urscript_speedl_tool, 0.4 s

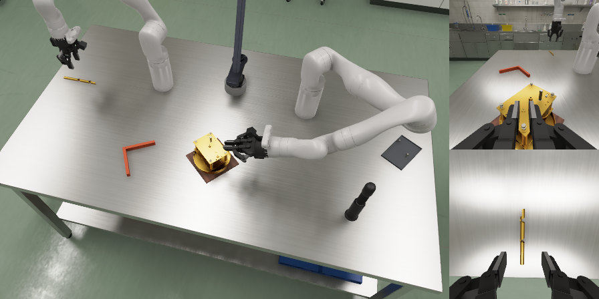R -676 1098 1209, -1 100 0, -23 0 -97, 50. L 10 1091 747, -93 28 24, 25 0 97, 13. Camera 1235, -1 83 56, 100 1 0

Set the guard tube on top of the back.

speedl(in_tool([-0.064, -0.005, 0.077, 0.00, 0.00, 0.02]), a=5) # right
rq_move(188) # right
speedl(in_tool([0.000, 0.000, 0.000, 0.00, 0.00, 0.00]), a=5) # left
rq_move(216) # left
